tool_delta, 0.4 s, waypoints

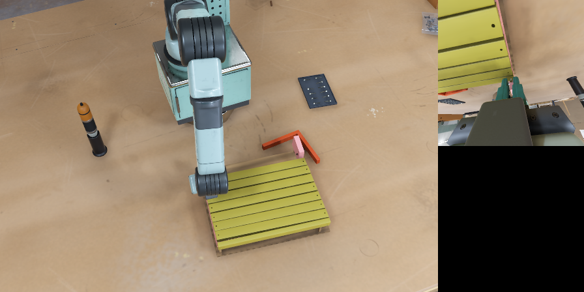R -92 1131 764, -13 83 54, -98 -1 -22, 11. Camera 1219, -4 78 62, 100 5 0

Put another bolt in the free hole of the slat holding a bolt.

R491459471500506489500
